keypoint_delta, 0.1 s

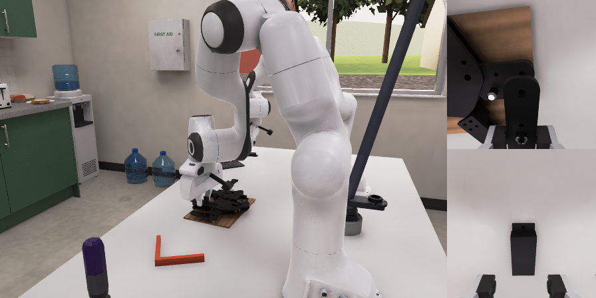R 155 475 1842, 0 100 0, -25 0 -97, 46. L -71 470 1076, 0 100 0, -52 0 -86, 25. Camera 545, 0 26 96, 100 1 0

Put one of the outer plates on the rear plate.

L500503500502500504498500496
